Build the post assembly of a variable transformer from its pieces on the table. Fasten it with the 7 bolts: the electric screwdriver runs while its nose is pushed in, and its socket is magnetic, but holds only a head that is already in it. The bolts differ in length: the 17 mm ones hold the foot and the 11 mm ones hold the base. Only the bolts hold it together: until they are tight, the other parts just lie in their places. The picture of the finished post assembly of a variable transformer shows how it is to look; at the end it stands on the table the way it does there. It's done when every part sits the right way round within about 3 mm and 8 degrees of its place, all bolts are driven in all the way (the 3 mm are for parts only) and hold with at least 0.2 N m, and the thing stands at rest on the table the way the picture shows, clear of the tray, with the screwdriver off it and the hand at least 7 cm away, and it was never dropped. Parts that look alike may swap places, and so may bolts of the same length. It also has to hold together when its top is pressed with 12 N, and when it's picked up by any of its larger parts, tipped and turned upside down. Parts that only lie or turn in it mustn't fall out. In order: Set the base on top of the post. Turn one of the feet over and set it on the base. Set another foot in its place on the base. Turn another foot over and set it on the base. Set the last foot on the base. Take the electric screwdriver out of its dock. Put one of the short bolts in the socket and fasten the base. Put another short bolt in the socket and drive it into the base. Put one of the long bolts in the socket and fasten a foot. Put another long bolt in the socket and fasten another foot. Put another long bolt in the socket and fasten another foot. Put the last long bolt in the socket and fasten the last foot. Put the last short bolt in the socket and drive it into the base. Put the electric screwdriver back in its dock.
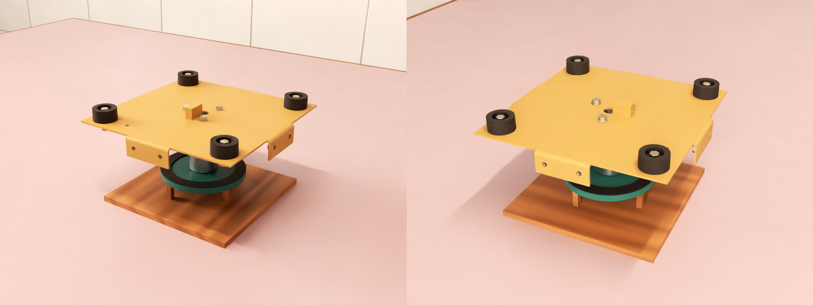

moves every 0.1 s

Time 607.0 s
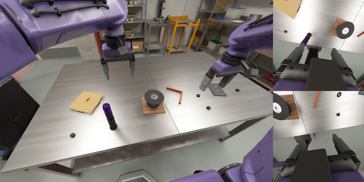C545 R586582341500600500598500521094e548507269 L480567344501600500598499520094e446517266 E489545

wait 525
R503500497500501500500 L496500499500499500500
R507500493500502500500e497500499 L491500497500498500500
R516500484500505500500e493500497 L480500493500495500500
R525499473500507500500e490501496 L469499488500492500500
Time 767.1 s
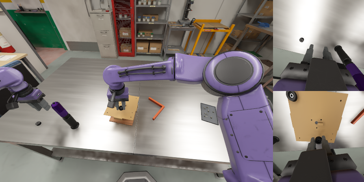C545 R473615335500600499600500505024e549536302 L365620336501600501600499504036e372548253 E497545

R438510496 L437533479
R447511497 L443539480
R461512498 L453542483e490528495
R475512499 L465541488
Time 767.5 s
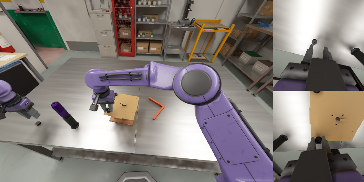C545 R457619333500600499600500506024e533543301 L348632330501600500600499504036e368557250 E497545

R487510501 L478535493
L488527496
L495518498
R500501500
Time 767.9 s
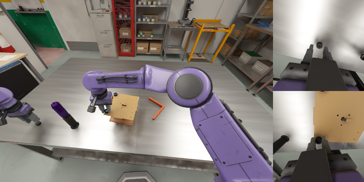C545 R455621333499600500600501505024e530545301 L344640329501600500600499504036e367561251 E497545

hold
hold
hold
hold
hold
hold
hold
hold
hold
hold
L500500500
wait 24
R500501501
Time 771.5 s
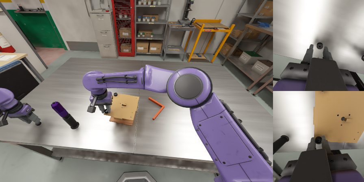C545 R455621333499600500600501506024e530545301 L344641329500600500600500504036e367561251 E497545

R501502503
R501504503
R501506502
R500506501
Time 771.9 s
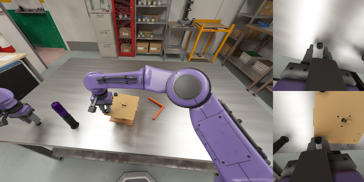C545 R455622334500600500600500506024e530546301 L344641329500600500600500504036e367561251 E497545

R500506500
R500505500
R500504500
R500504500
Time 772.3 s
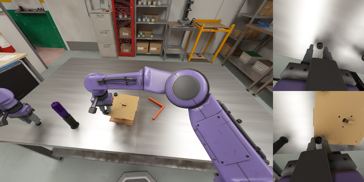C545 R455624334499600500600501506024e529547301 L344641329500600500600500504036e367561251 E497545

R500503500
R500500500
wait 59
L501502500
L503504500
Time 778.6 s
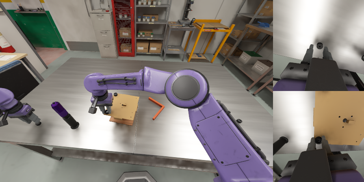C545 R455624334499600500600501506024e529547301 L344641329500600500600500504036e367561251 E497545

L504507499
L504509499
L503511499
L502511500
